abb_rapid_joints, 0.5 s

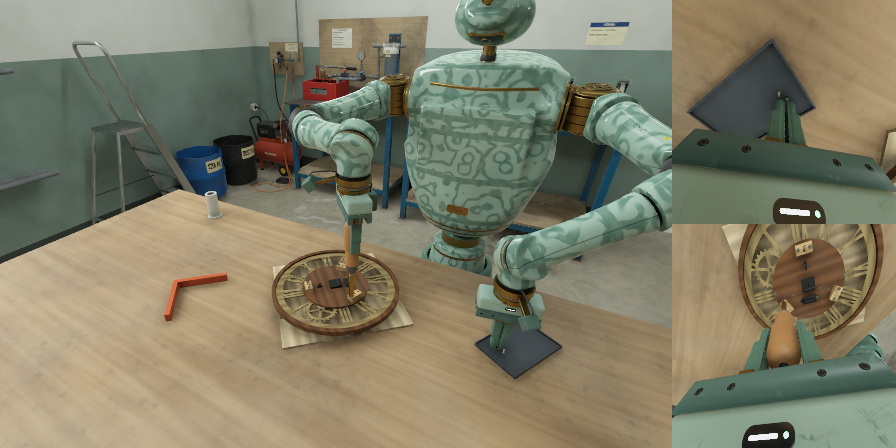R joints 91 27 -80 86 122 -117 -34, 545 -131 186, 0 0 -100, -75 -66 0, 34. L joints 93 33 -115 92 -117 72 54, 494 180 15, 0 0 -100, 21 -98 0, 2. Torso joints 288. Base. Camera 1099 160 578, -75 -45 -49, -51 86 -1
T_ROB_R: MoveAbsJ [91.3,27.0,-80.2,85.8,121.6,-117.4,-34.2], vmax, fine, tool0;
T_ROB_R: g_MoveTo 34.1;
T_ROB_L: MoveAbsJ [92.9,33.2,-115.3,92.4,-117.5,72.4,54.3], vmax, fine, tool0;
T_ROB_L: g_MoveTo 1.8;
Set_torso [287.9];
Set_base [0.0,0.0,0.0];

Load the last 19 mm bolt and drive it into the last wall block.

T_ROB_R: MoveAbsJ [93.6,27.0,-80.1,85.5,125.2,-119.7,-35.9], vmax, fine, tool0;
T_ROB_R: g_MoveTo 24.3;
T_ROB_L: MoveAbsJ [94.6,34.1,-115.1,94.2,-117.1,73.7,54.1], vmax, fine, tool0;
T_ROB_L: g_MoveTo 0.2;
Set_base [0.0,0.1,0.0];
